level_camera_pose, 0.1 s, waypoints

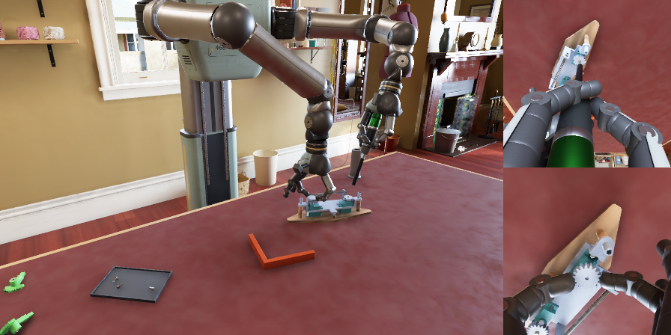R 171 428 877, -3 100 -1, -76 -2 64, 23, tips 0 -21 129, 23 78 145, 0 19 130, -23 82 144. L 347 271 922, -32 92 -24, 55 -3 -83, 23, tips 0 10 145, 23 5 140, 0 -30 149, -23 2 142. Base. Camera 1256, -1 35 94, 100 2 0
R543607469497600499424498564023t500500500i500500500m500500500r500500500 L587568480468592476555497417023t500500500i500500500m500500500r500500500 B500500500

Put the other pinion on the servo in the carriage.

R543607469497600499424498565008t500510495m500488494r500501500 L587568480468592476555497417008t500477488i500498500m500539485r500501499
